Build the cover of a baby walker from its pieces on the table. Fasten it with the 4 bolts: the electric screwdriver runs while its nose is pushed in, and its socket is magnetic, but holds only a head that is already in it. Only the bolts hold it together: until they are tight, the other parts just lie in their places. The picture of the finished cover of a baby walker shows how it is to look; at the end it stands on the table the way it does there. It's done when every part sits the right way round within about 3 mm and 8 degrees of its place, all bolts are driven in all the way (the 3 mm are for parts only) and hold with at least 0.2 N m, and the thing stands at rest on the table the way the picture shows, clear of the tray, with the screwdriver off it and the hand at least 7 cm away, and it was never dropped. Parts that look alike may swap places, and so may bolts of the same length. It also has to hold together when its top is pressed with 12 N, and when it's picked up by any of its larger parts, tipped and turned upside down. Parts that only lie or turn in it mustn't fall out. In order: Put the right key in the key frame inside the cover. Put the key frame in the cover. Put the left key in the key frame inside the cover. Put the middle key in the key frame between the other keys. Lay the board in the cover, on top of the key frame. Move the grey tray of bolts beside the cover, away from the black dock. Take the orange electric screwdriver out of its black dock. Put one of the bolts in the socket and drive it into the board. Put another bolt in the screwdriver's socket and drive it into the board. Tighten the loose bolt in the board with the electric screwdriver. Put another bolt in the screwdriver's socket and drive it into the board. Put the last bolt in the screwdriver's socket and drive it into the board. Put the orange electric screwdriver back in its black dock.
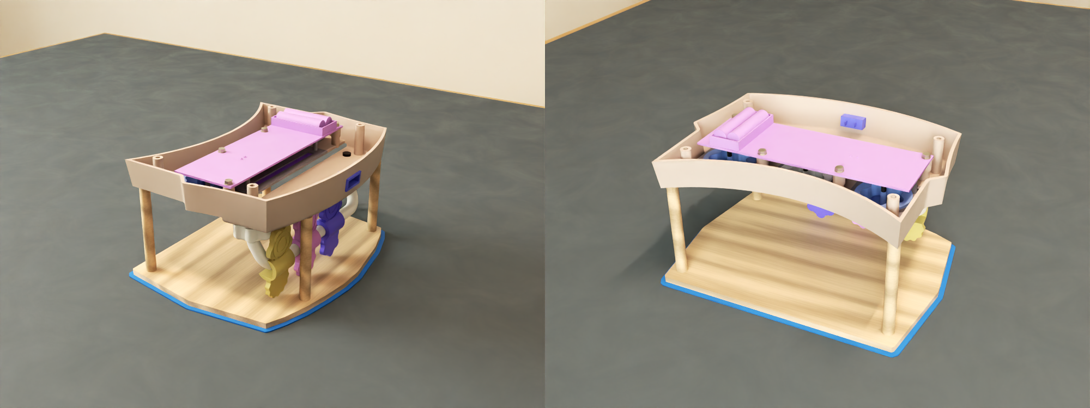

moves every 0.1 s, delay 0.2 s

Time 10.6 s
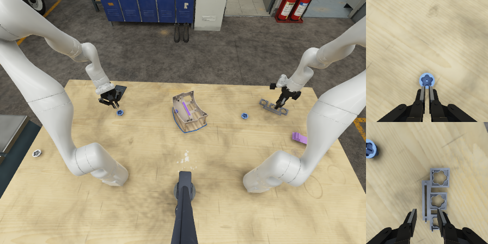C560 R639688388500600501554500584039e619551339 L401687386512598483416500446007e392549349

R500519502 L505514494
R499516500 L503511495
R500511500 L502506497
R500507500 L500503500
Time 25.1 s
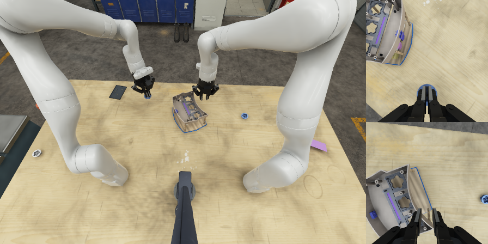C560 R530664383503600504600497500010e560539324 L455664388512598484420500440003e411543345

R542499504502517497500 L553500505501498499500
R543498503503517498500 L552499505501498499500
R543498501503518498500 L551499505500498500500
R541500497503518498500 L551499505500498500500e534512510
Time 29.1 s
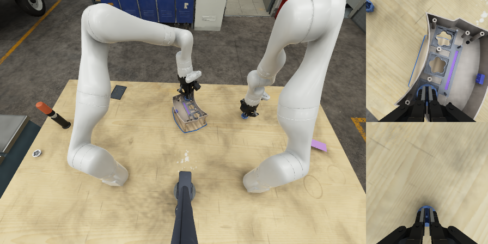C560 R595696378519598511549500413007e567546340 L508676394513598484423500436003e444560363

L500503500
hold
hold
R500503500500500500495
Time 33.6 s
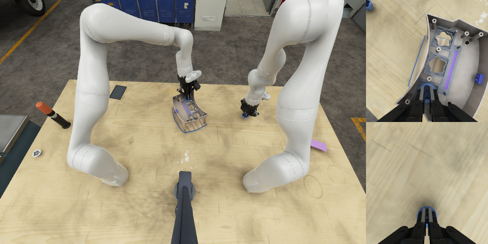C560 R594692378519598511550501413003e566544336 L507672394513598484423500436008e441559363

R474460504499485501500 L461483485500494501500
R468460506499482501500 L452493483500492501500
R465462505499481501500 L451497483500492501500
R461468503499481501500 L452498483501492500500
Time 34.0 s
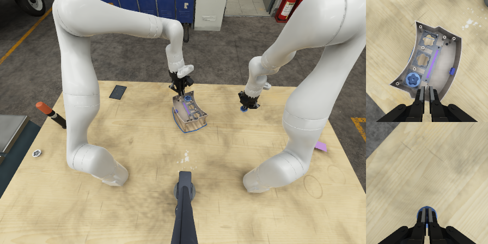C560 R586677379516598513564500423003e566537323 L495664389513598485428500431008e433551356

R457478502499481501500 L452499481500492500500
R452487500499481500500 L451499482500492501500
R447494497500481500500 L451499483500491501500
R445498494501481501500 L451500483500491501500
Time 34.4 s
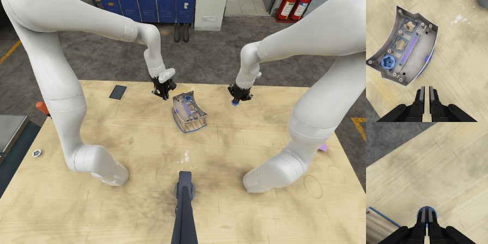C560 R569665381510598516583500444003e568532312 L474663382515598488437500423008e420542344

R448501491501481501500 L450501481500492501500
R449501489501481501500 L451501479500492501500
R448501487501481500500 L452500480500492500500
R449500485501481500500 L453500481500492500500
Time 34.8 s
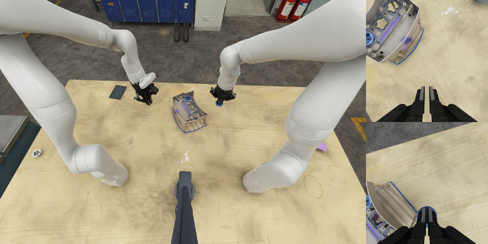C560 R546664378505598519595501470003e564532309 L452664374515598491447500415008e411535331

R452499482501481500500 L453501483500492501500
R460502483501484500500 L453502484500492501500
R470508487501488500500 L452502485500492500500
R482514492501493501500 L451501484500492500500
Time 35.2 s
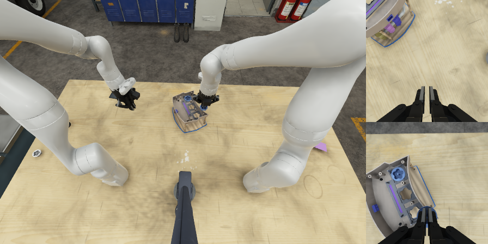C560 R522665370500598522600500500003e558533307 L430664365516598493459500409008e405531315

R492515496 L451499482500492501500
R499512499 L450499481500491501500
R501505500 L451500480500491500500
R502502500 L451501481500492500500
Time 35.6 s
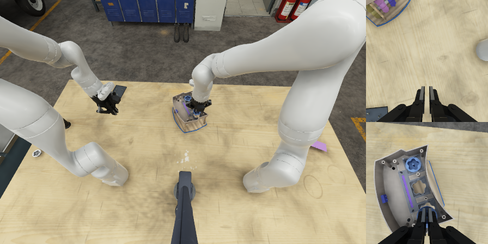C560 R517670368498597523600501507003e554535309 L408664358517599496471501404008e404529306

R501500500 L450501482499492501500
L450501481499492501500
L451501480500492500500
L452501481500492500500
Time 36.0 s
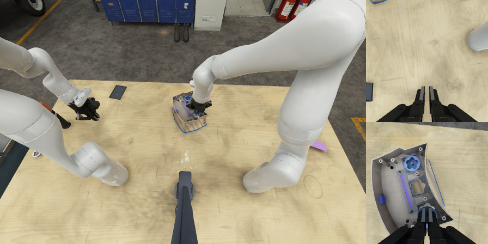C560 R518671368497597523600501507003e555535309 L387664349517599498483501401008e400529303

L452501481500491500500
L451500481500492500500
L451501481499492500500
L452501482499492500500
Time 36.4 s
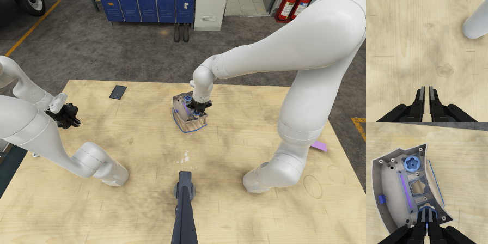C560 R518671368497597523600501506003e555535309 L368664342518598501494502400008e395530302

L451501483500492500500
L450500483500492500500
L449500482500491500500
L449501482500491500500
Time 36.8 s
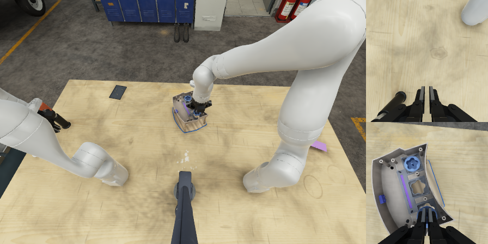C560 R518671368497597523600501506003e555535309 L347665334518598503506502400008e385533302

L450502482500492500500
L453509484500492499500
L455520484500491499500
L461531485499491499500
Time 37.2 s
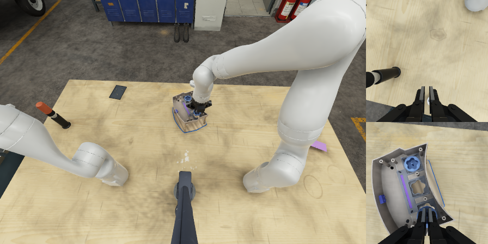C560 R518671368497597523600501506003e555535309 L325665327518598505518502402008e372539301

L466536487500491500500
L473535490500493500500e469524502
L478531491500494500500
L483522495500496500500
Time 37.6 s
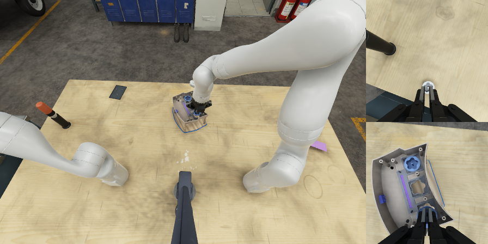C560 R518671368497597523600501506003e555535309 L309678320520598507531501405008e355549300

L489515494500497500500
L494507498500498501500
L497503500
hold
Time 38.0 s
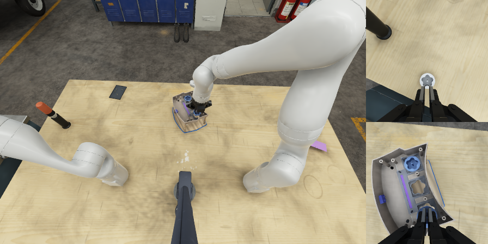C560 R518671368497597523600501506003e555535309 L303687318520598508537500407008e346557300

hold
hold
hold
hold
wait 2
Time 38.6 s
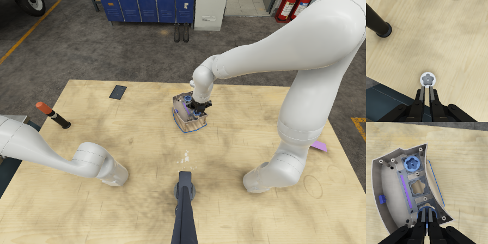C560 R518671368498597523600501506003e555535309 L302687318519598508537500407008e346557300

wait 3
R500501500 L501501500
R500505501499500499500 L505506501
R501509501 L509512502500501500500
R501509500 L511516503
R500506500 L510515503500501500500
R500504500 L506510502
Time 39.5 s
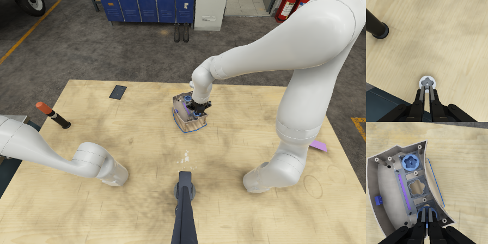C560 R518673368499598522600500506003e553536311 L305691318519598508536500407008e345558301

R500504500 L502506501
R500504499 L501504500
R500503499 L501505500
R500503500500499500500 L500504500
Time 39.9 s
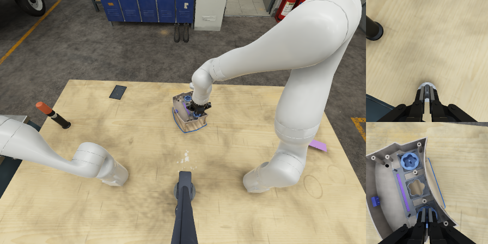C560 R518675368498598522600500506003e552536312 L307695319519598508536501407008e344559301

R500505500 L500504500
R500505500 L500504499
R500505500 L500504499
hold
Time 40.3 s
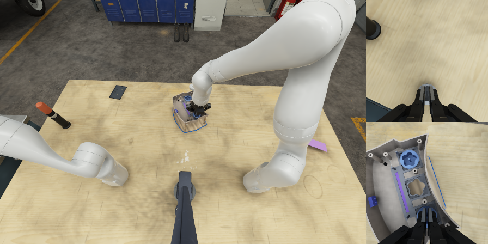C560 R518677368498598521600500507003e551537313 L307696319519598508536500407008e344560301

hold
hold
L500502500500500500495
hold
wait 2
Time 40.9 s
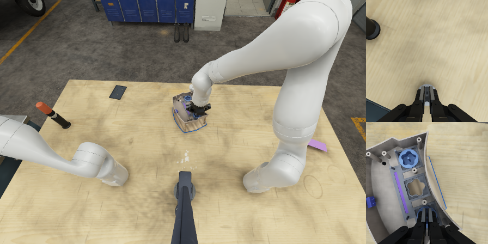C560 R518678368498598522600500507003e550537313 L307697319519598508536501407008e343560301

hold
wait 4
Le494504475
hold
hold
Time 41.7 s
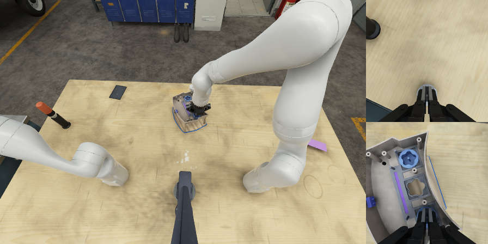C560 R518678368498598522600500507003e550537313 L307697319519598508536501407003e343560301

L501502500
hold
R500501500500500500514
R500501500500500500503 L501502499
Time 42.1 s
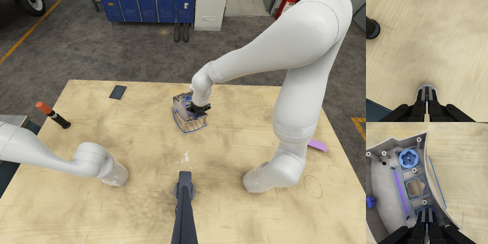C560 R518678368498598522600500507003e550537313 L307697319519598508536501407003e342561295

hold
hold
hold
hold
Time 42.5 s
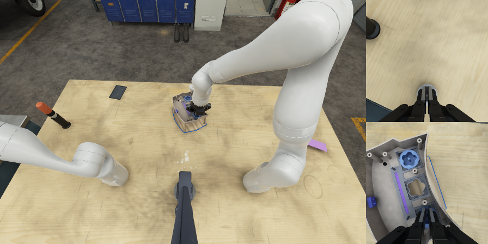C560 R518678368498598522600500507008e550537313 L307697319519598508536501407003e342561295

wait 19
R500496500 L501496499
R500488499 L501487499
R504479502500502501500 L503475501500501500500
R510473505499504501500 L508468503500503500500
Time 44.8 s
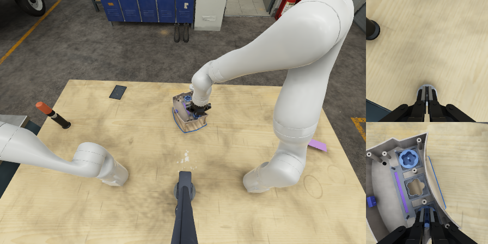C560 R518677368498598521600500507008e551537313 L307696319519598508536500407003e342560295

R522480509498509502500 L518464505500505500500
R533493512497514503500 L526460508500507501500
R544504514496517503500 L532459510500508501500
R545507516496518503500 L536462511500508500500
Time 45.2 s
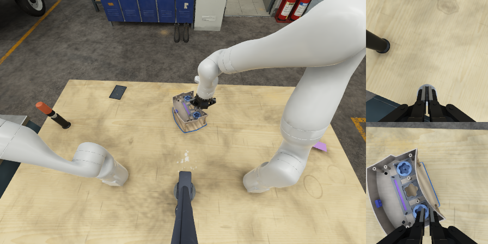C560 R524668370498598520600503498008e558534309 L313682320519598507531501405003e351552294

R545508517496519503500 L539468512500508500500
R546509516495519503500 L544476514500509500500
R545508514496518503500 L547486514500509500500
R543507512496518502540 L548494514500509500500
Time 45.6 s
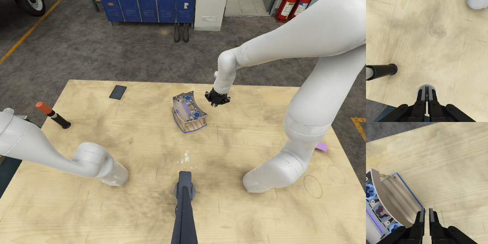C560 R544671377498599515595506470008e564534314 L329666326518598505519502402003e368540294

R544506510496518502540 L549498514500509500500
R546505508496519502540 L549499513500508500500
R546505505496519501540 L549500513500508500500
R545505502496518501522 L551501514500508500500
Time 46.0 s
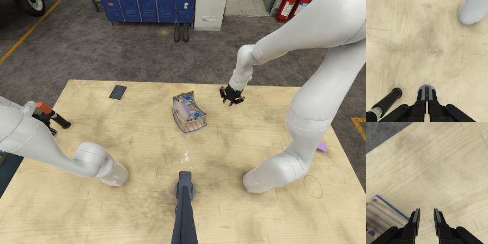C560 R563674382498600509583507445038e570536322 L350664331518598502505501400003e382534295

R545505500496518501500 L551502514500508500500
R545506499496518501500 L550501514500508500500
R546507497496518500500 L549500516500508500500
R549506495496519500500 L548498518500508500500
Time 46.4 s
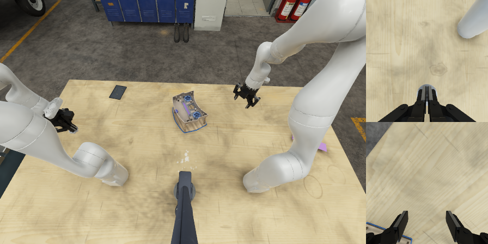C560 R583676383498600504565504424070e576537327 L372665337518598500493501400003e394530296

R548505492495519500500 L547498517500508500500
R546505489495518500500 L548499516500508500500
R543506487496518499500 L549500515500508500500
R544507484496518499500 L550500515500509500500
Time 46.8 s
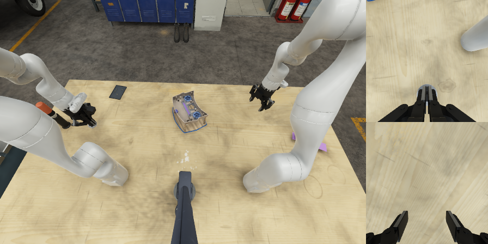C560 R606679379497600497538498408070e584541334 L395664345517599497480500402003e403528298

R542508481496518499500 L550500515500509499500
R540506480496519499500 L551501515500508499500
R538506478495518498500 L551501515500508499500
R539506476495518498500 L552501514500508499500
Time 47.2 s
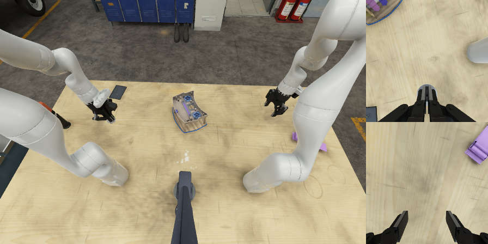C560 R622681373497600492515493401070e590543338 L414664351516599494469499405003e405528300

R539506474496518498500 L551501514501508499500
R538505471496518498500 L551501515501508499500
R537505471495518497500 L552500515500508499500
R537505473495518497500 L551499513500508499500
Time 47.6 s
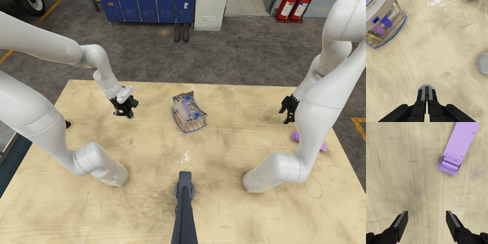C560 R639684362497599487487487402070e597546342 L436665357515599492458499409003e405530310

R534505476496516497500 L550499513500509499500
R528505478497513498500 L548498514500509499500
R518504484498509498500 L547499514500508499500
R512503490498506498500 L547501515500508499500
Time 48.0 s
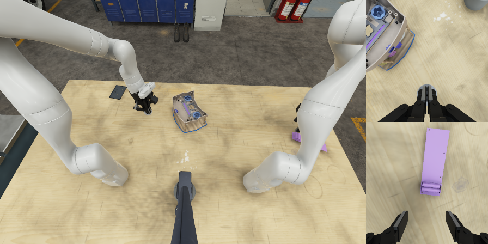C560 R654686350496598482462481409070e605550345 L458664363515598490446499416003e408533324

R506502495499503499500 L548502516500508499500
L550500516500508499500
R501500499 L550499517500508499500
L549500517500508499500
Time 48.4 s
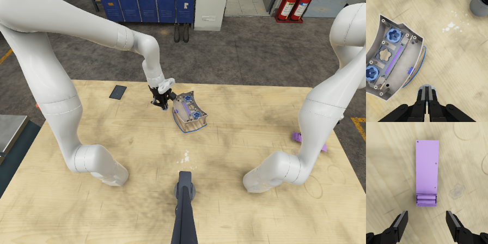C560 R659687346496598480455480413070e609553346 L479665369515598488436500423003e416539339

L549500517500508499500
L551498515500508499500
L544502513500507499500
L532511508500505499500
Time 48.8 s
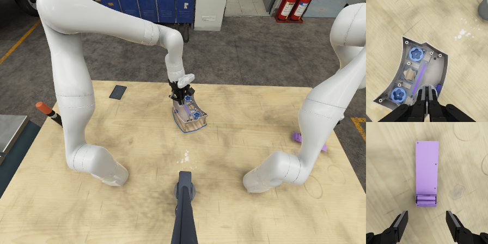C560 R659687346497598480455481413070e609552346 L501664376514598485427500431003e428547352

L518516504
L507515501500501499500
L501510500
hold
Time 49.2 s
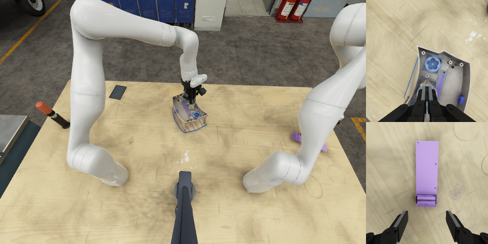C560 R659687346497598480455481413070e609552346 L513668379514598484423500436003e439556360

L499500500
hold
hold
hold
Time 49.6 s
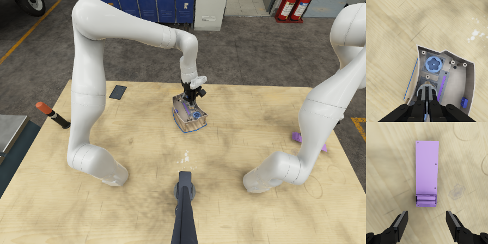C560 R659687346496598480455480413070e609552346 L513670379514598484423500436003e439557360

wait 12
R500504499500501500500 L500503500500500501500
R502511496 L500508499
R503518493499501499500 L501510499
R504520492 L500508500
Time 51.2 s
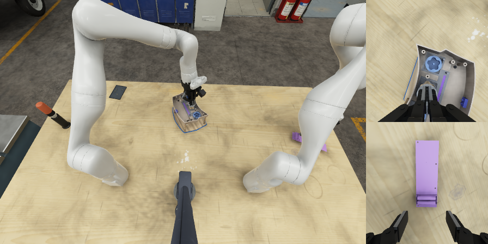C560 R659689345496598480454480413070e610554347 L513672379513598484423500436003e440557361

R503518494 L500504500
R503513497 L500504499
R501509500 L500503500
R500508499 L500503500
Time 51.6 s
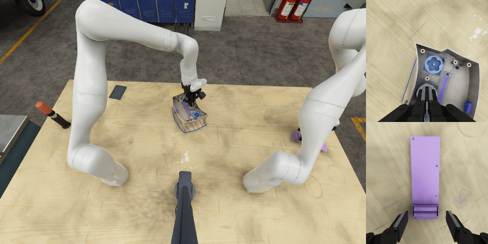C560 R661696343497598479454480414070e613557350 L513674379513598484423500436003e440558362

R500506500 L500503500
R500503500500501500500 L500505500
R500501500500501500470 L500505500
L500505500
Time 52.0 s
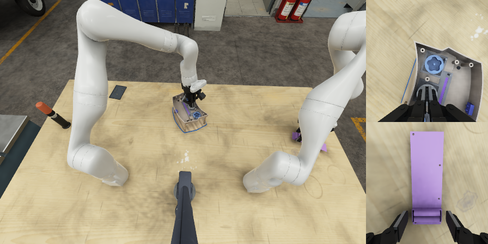C560 R661699343497598479453480414070e615559351 L513676379513598484423500436003e441558362

L500503500
L500502500
hold
hold
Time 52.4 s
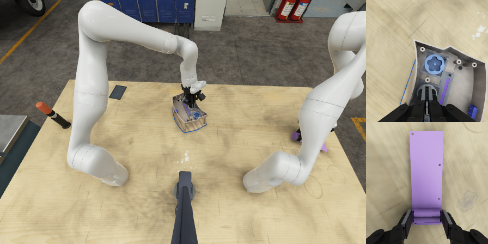C560 R661699343497598479453480414054e615559351 L513677379513598484423500436003e441559363

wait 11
L500501500500500500503
hold
hold
hold
hold
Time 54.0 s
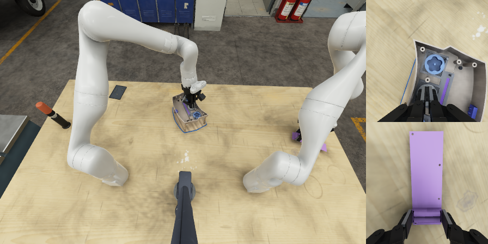C560 R661699343497598479453480414053e615559351 L513677379513598484423500436008e441559363

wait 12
R500500500
R500494500 L500495500
R500485500 L500487500
R497474504501497500500 L498476503501499500500
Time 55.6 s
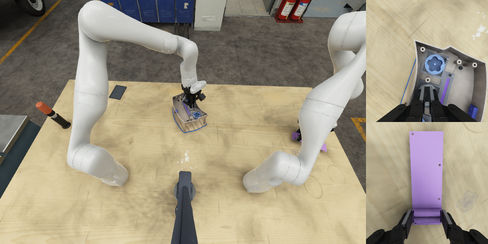C560 R661699343497598479453480414053e615559351 L513677379513598484423500436007e441559363

R493467509501493501500 L495470508500497501500
R488463516501488502500 L488474516499492502500
R484462521501484503500 L480484523499487503500
R481464523501482503500 L472493527499483504500
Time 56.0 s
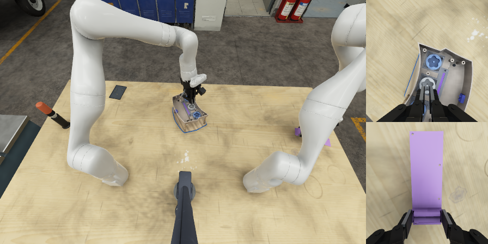C560 R658685346498598481462481409053e607550344 L510666382513598485427499432008e438555359

R479467523501482503500 L468496526499482504500
R476471523501481504500 L464499525499482504500
R473474523502481504500 L463499523499482504500
R469480522502481503500 L463500523499482504500
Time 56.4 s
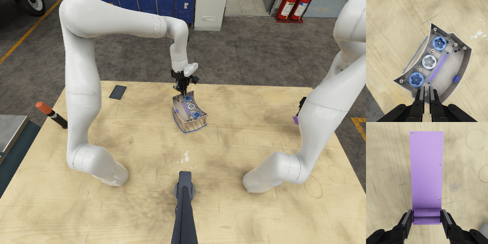C560 R650672355498598482485482403053e601544338 L499664392511598486444495417008e434554359

R466485521502481503500 L464501522500482503540
R462492521502482503500 L464501523500482503540
R460496522502482503500 L464499523499482503540
R458500520502481502500 L463500523499482503540
